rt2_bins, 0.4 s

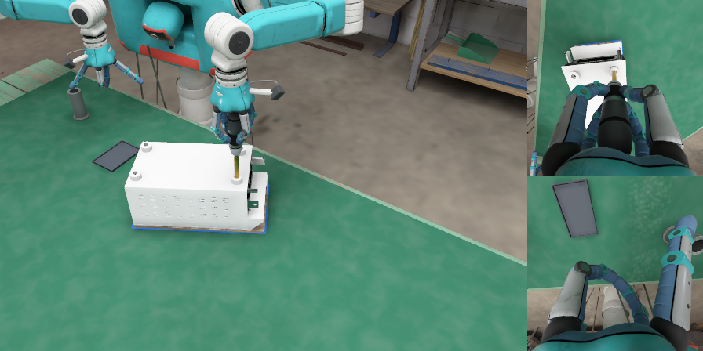R 320 -58 157, 0 1 -100, -82 -57 0, 0, tips 0 -5 111, 91 0 113, 0 5 110, -94 0 111. L 459 448 260, 1 2 -100, 42 91 2, 22, tips 0 17 122, 18 0 122, 0 -18 122, -17 0 122. Base. Camera 1129 886 848, -66 -36 -66, -48 87 0

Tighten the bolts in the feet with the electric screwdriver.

0 128 128 128 128 128 128 255 128 128 128 128 128 128 128 128 128 128 128 128 128 128 128 128 128 128 241 128 128 128 128 128 127 128 128 128 128 128 128 128 128 128
